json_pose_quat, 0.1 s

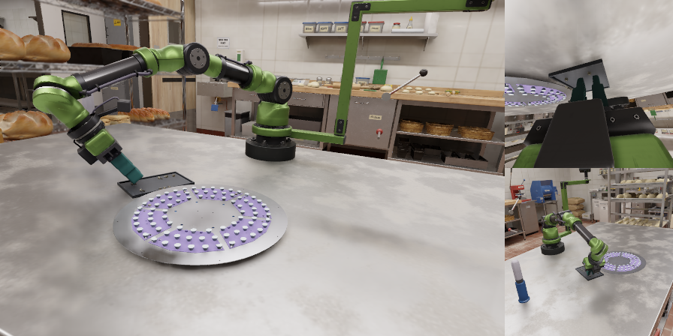R 445 -171 30, -49 35 -80, -58 -82 0, 16. Camera 933 319 263, -88 -36 -30, -39 92 5
{"arm": {"position": [0.445, -0.171, 0.030], "rotation": [0.096, -0.905, 0.287, 0.299], "gripper": 0.016}}

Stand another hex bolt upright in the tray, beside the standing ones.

{"arm": {"position": [0.444, -0.171, 0.028]}}
